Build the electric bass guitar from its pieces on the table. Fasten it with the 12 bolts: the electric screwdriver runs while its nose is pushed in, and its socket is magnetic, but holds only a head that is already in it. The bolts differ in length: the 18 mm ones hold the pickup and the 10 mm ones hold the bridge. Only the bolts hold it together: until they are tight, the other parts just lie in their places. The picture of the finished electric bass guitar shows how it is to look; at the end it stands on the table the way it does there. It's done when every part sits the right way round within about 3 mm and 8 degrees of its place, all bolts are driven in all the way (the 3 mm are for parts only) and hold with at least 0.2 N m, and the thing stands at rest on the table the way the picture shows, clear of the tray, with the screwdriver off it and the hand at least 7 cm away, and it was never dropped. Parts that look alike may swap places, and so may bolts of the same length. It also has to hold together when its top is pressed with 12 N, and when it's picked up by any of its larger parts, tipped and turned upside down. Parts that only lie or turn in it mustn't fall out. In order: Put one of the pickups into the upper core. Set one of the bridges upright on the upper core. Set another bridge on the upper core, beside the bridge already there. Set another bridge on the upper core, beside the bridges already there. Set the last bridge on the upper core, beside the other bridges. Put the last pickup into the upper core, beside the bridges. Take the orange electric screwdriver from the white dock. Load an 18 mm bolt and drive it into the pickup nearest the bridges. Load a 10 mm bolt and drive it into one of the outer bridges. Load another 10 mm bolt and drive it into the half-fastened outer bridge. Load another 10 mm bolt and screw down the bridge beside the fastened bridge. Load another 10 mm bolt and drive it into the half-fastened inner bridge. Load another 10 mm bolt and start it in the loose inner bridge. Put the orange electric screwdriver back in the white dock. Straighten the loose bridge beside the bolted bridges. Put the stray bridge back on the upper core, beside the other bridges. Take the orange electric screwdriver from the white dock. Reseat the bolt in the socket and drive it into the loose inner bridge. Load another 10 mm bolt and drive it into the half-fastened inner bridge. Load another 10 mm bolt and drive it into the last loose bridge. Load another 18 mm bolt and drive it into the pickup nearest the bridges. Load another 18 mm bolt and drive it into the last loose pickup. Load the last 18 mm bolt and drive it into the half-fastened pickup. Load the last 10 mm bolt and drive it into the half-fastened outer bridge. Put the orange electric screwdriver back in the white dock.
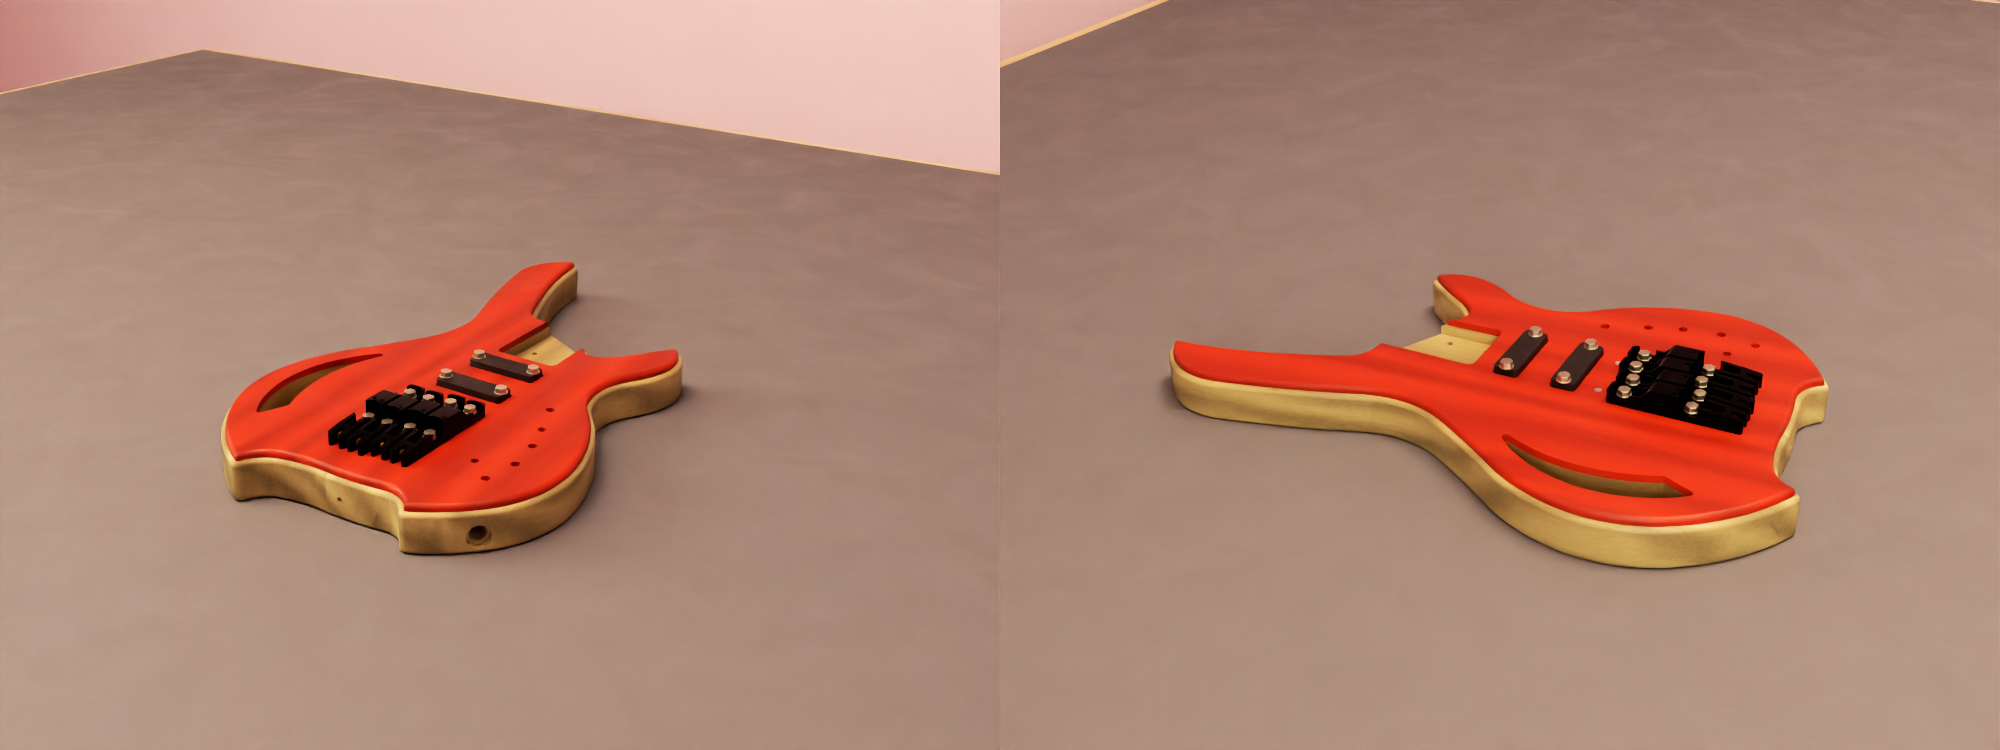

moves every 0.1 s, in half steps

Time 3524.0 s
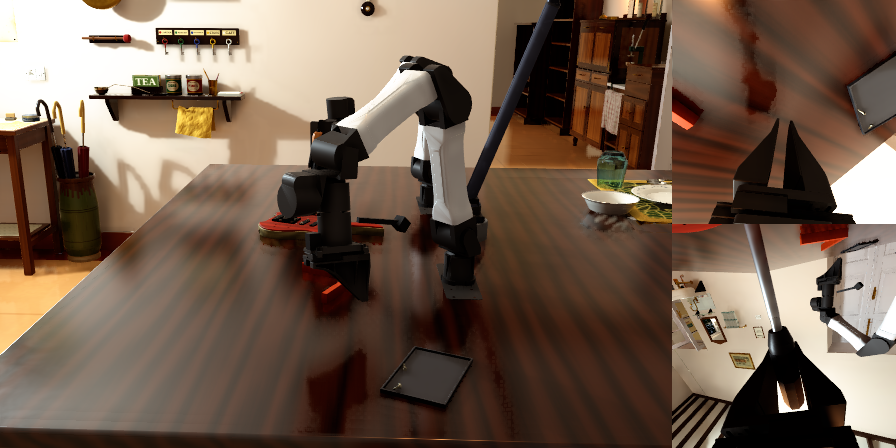C517 R490589646467505406594507468027 L517620511507598482540481410014

L537508394520380516500
L536508396520378516500
L537506397520378516500
L537506397519378515500
L536506399517386517500
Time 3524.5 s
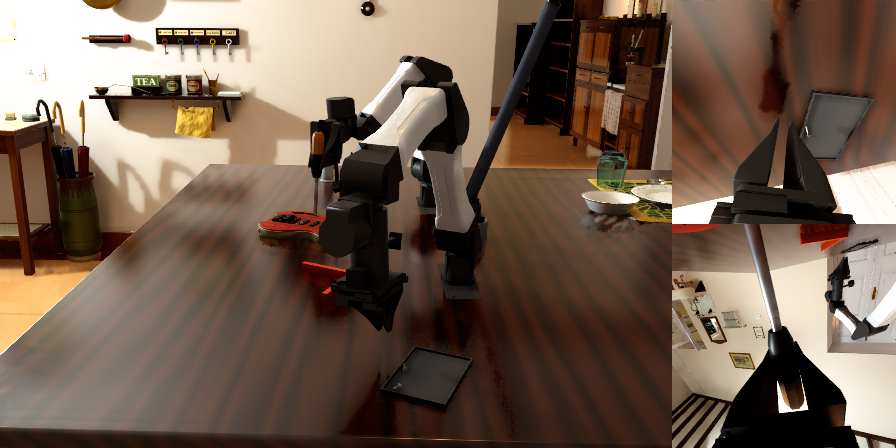C517 R490589646468505406594507468027 L524621486504600493591494459014

L536508403514396515500
L531514420511418512500
L525522442508442510500
L515524471505466506500
L505522489
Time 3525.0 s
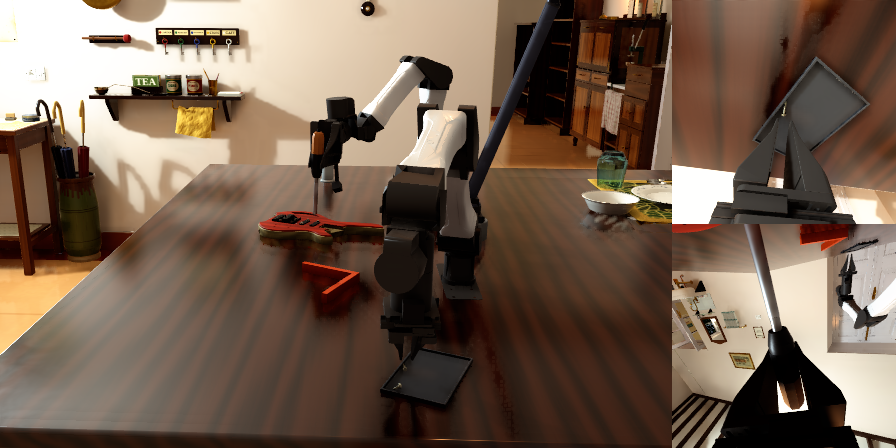C517 R490589646468505406594507468027 L530624472499600497600500499014

hold
hold
hold
L496506499
hold
hold
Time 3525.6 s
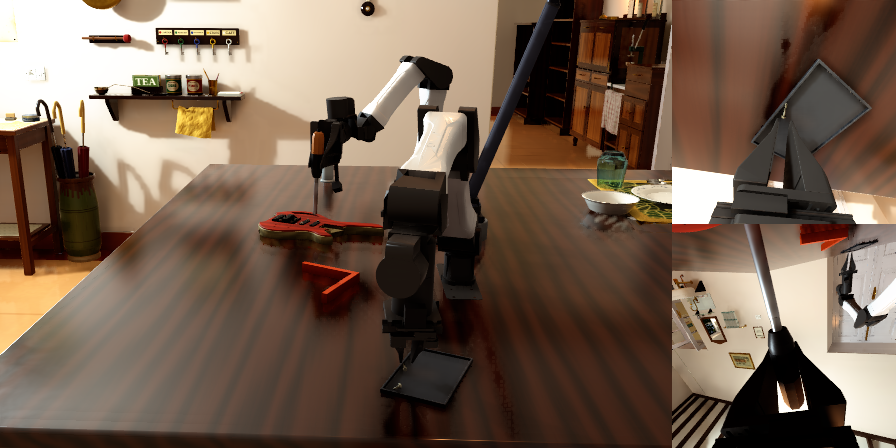C517 R489589646467505406594507468027 L530625472499600498600501502014

hold
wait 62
L495506497
L493508495
L492512497
L491514499
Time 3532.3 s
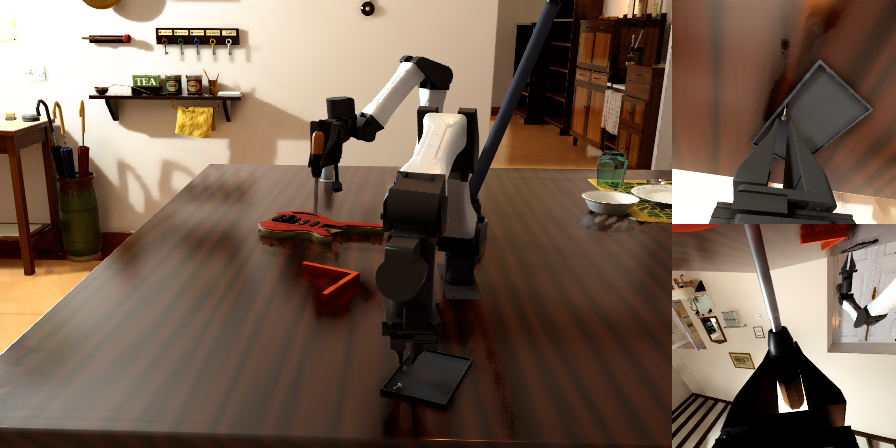C517 R489588646468505406594507468027 L530626472499600498600501502014

L493516500
L493516500
L494516498
L495514497
L495512497
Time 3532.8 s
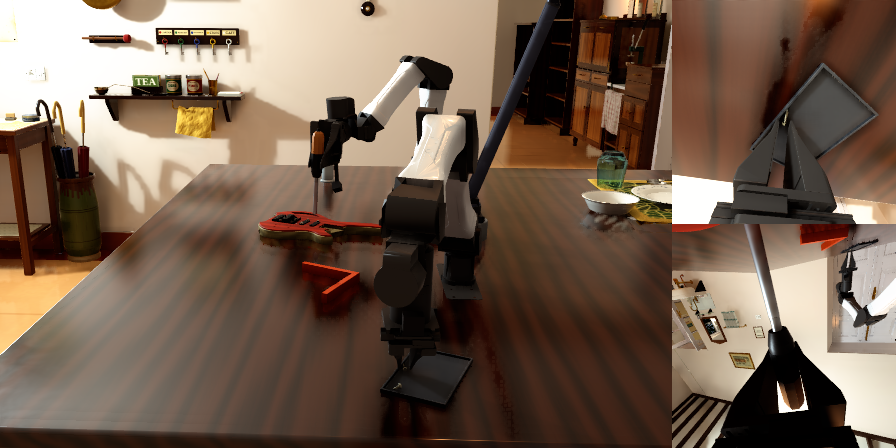C517 R489588646468505406594507468027 L530628472499600499600501502013

L497510498
L497510498
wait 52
L497506498
L498504499
L498502499
L497500501
L497500501500500500500
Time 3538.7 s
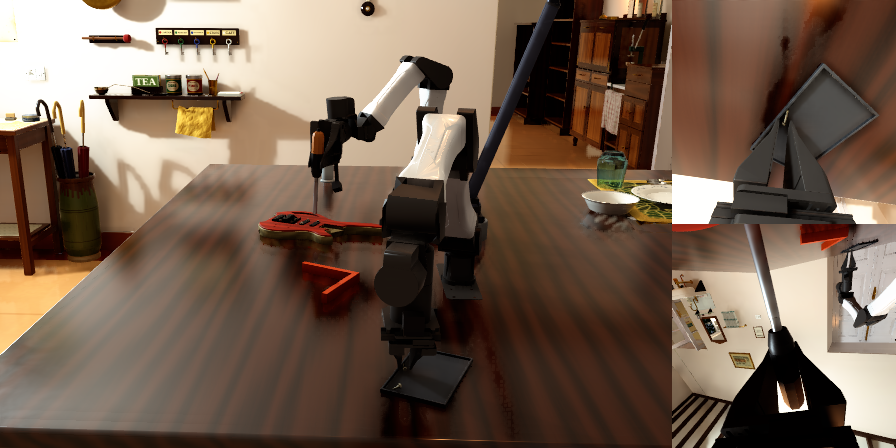C517 R489588646468505406594507468027 L530628472499600498600501502013

L497498501500500500497
hold
L500498500
hold
L504498501
L507498500
L509498501
L510498500
L512498501
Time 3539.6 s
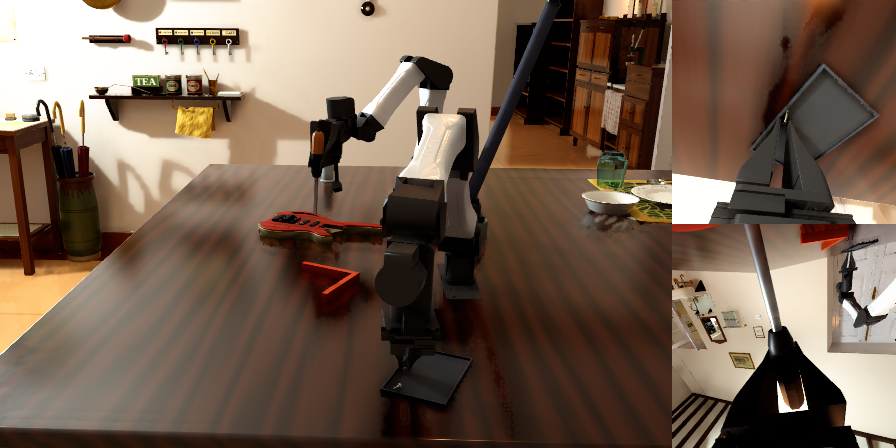C517 R489588646468505406594507468027 L531628472498600498600502502011

L513498499
L516498499
hold
L513498499
hold
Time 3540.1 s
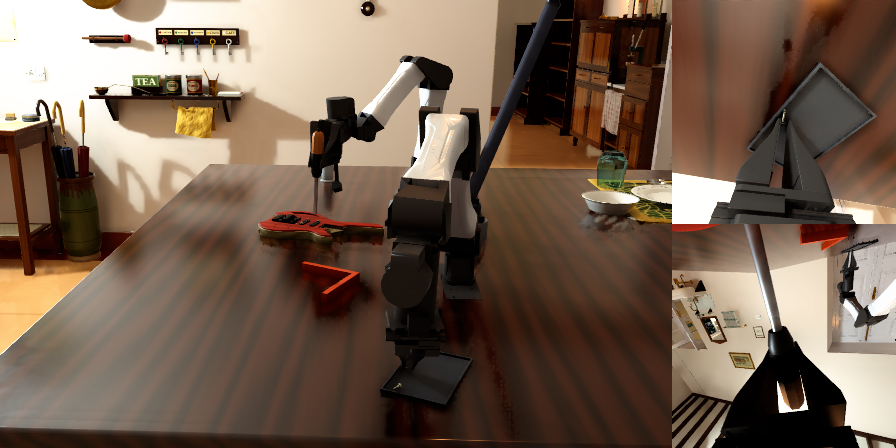C517 R489588646468505406594507468027 L532628472498600499600502503011

L510498500
hold
hold
hold
hold
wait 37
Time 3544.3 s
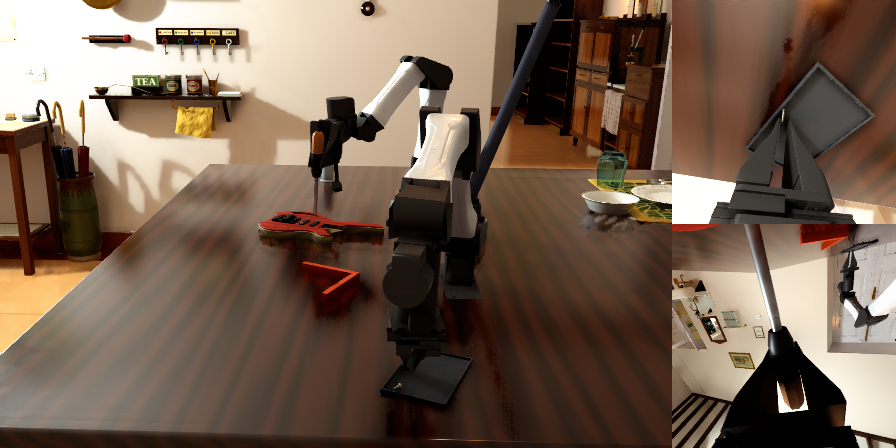C517 R490588646468505406594507468027 L532628472498600499600502503010

hold
hold
hold
hold
hold
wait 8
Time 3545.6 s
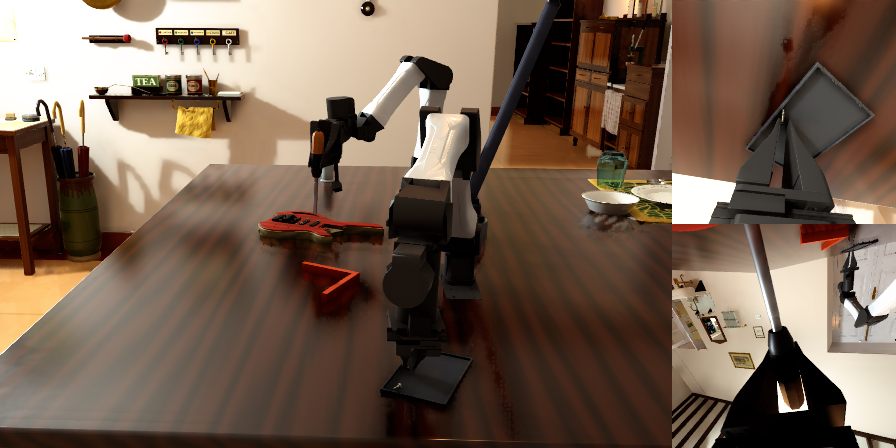C517 R490588646468505406594507468027 L532628472498600499600502503010

hold
hold
hold
hold
hold
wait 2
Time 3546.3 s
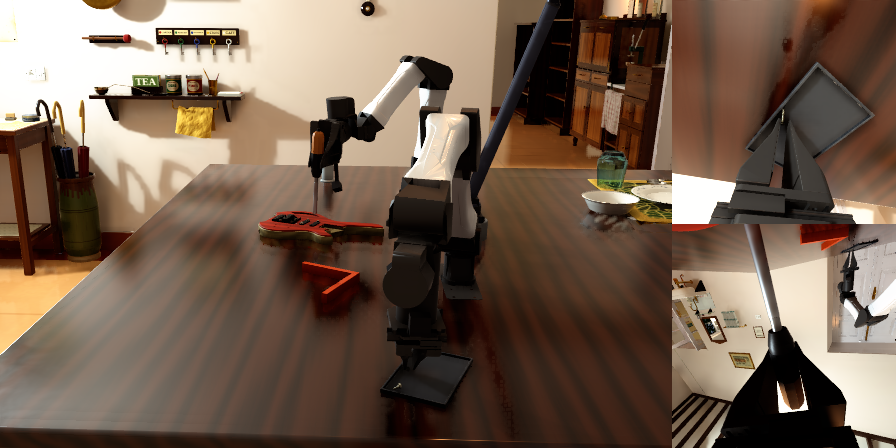C517 R490588646468505406594507468027 L532628472498600499600502503010

hold
hold
hold
hold
hold
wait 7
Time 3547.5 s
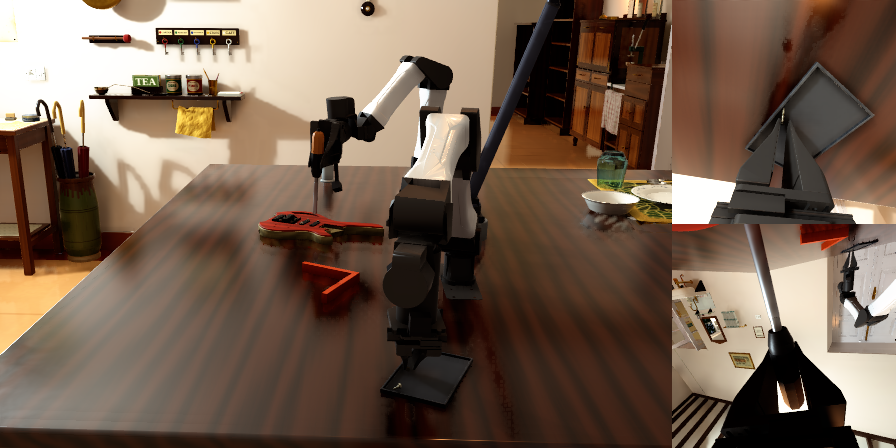C517 R490588646468505406594507468027 L532628472498600499600502503010

hold
hold
hold
hold
hold
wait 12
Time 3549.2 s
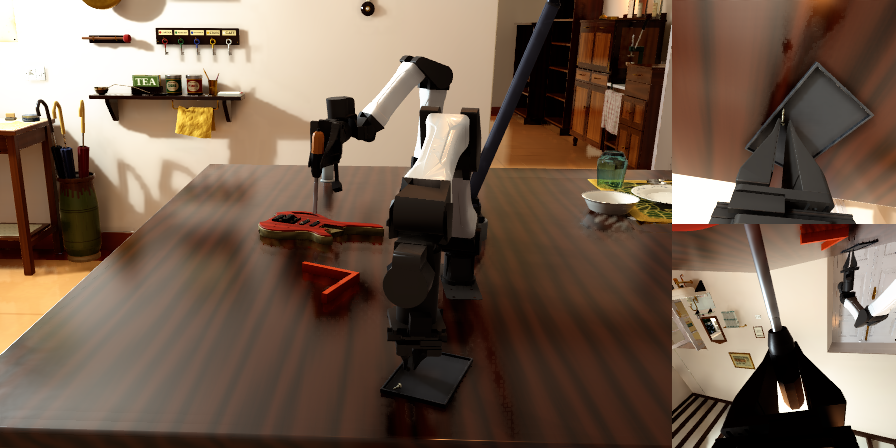C517 R490588646468505406594507468027 L532628472498600498600502503010

hold
hold
hold
hold
hold
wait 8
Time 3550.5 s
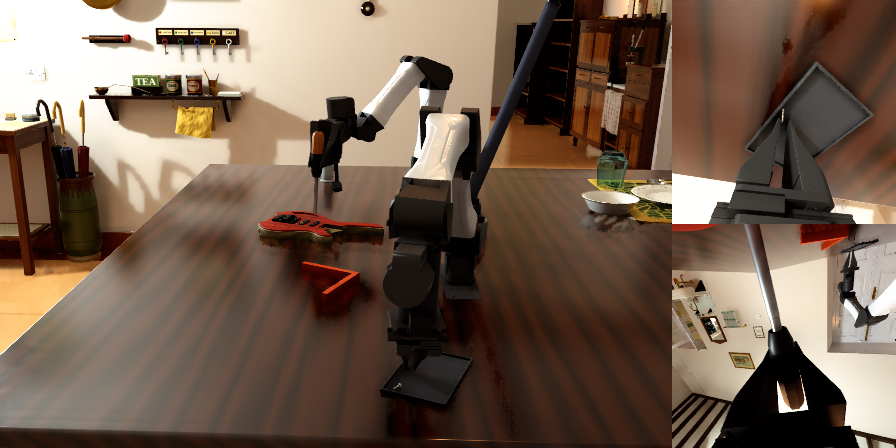C517 R490588646468505406594507468027 L532628472498600498600502503010

hold
hold
hold
hold
hold
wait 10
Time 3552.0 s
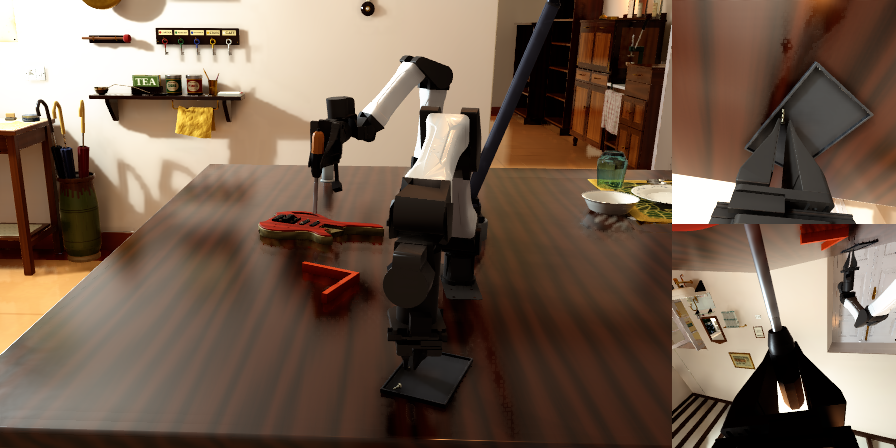C517 R490588646468505406594507468027 L532628472498600498600502503010

hold
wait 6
L506498499
L508498498
L513498499
L514498500
